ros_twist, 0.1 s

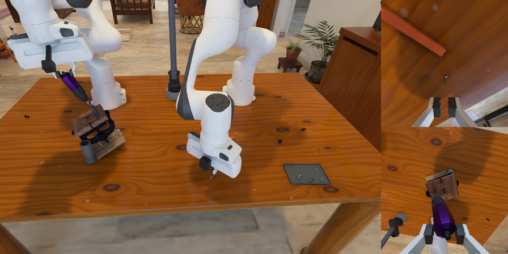R 448 -336 360, -5 6 -100, 19 -98 -7, 31. L 600 120 55, 1 0 -100, 67 74 0, 11. Camera 1118 3 669, -78 6 -63, 7 100 1

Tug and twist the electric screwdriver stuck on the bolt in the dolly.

right_twist: {linear: {x: 0.000, y: 0.000, z: 0.000}, angular: {x: 0.00, y: 0.00, z: 0.00}}
right_gripper: {position: 0.024}
left_twist: {linear: {x: 0.000, y: 0.000, z: 0.000}, angular: {x: 0.00, y: 0.00, z: 0.00}}
left_gripper: {position: 0.011}
